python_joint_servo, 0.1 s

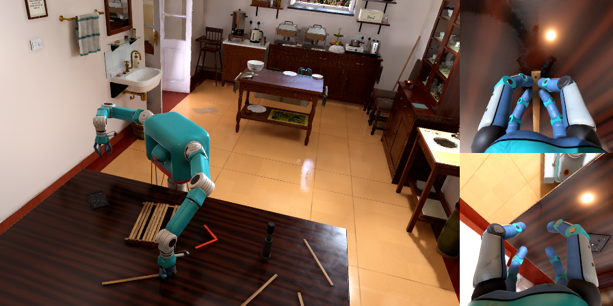R joints 54 77 -38 130 94 -99 20, 350 -309 929, 0 1 -100, 71 70 1, 50, tips 0 -31 123, 32 0 123, 0 32 123, -32 0 123. L joints 74 80 -109 62 -59 57 97, 447 631 771, 0 0 -100, -35 94 0, 14, tips 0 13 121, 15 0 122, 0 -15 121, -14 0 122. Torso joints 379. Base. Camera 1023 1619 2069, -58 -65 -49, -77 63 8
right.servo_j([0.945, 1.346, -0.668, 2.275, 1.648, -1.727, 0.351])
right.gripper.move(0.050)
right.move_thumb(0.000, -0.031, 0.123)
right.move_index(0.032, 0.000, 0.123)
right.move_middle(0.000, 0.032, 0.123)
right.move_ring(-0.032, 0.000, 0.123)
left.servo_j([1.300, 1.395, -1.910, 1.079, -1.036, 0.997, 1.694])
left.gripper.move(0.014)
left.move_thumb(0.000, 0.013, 0.121)
left.move_index(0.015, 0.000, 0.122)
left.move_middle(0.000, -0.015, 0.121)
left.move_ring(-0.014, 0.000, 0.122)
torso.move(0.379)
base.move(0.000, 0.000, 0.000)

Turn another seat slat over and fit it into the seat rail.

right.servo_j([0.946, 1.344, -0.667, 2.271, 1.650, -1.727, 0.349])
right.gripper.move(0.047)
right.move_thumb(0.000, -0.029, 0.123)
right.move_index(0.029, 0.000, 0.123)
right.move_middle(0.000, 0.029, 0.123)
right.move_ring(-0.029, 0.000, 0.123)
left.servo_j([1.298, 1.397, -1.908, 1.079, -1.032, 0.997, 1.690])
left.gripper.move(0.000)
left.move_thumb(0.000, 0.004, 0.116)
left.move_index(-0.005, -0.002, 0.110)
left.move_middle(0.001, 0.004, 0.111)
left.move_ring(0.005, -0.002, 0.110)
base.move(0.000, 0.000, -0.001)
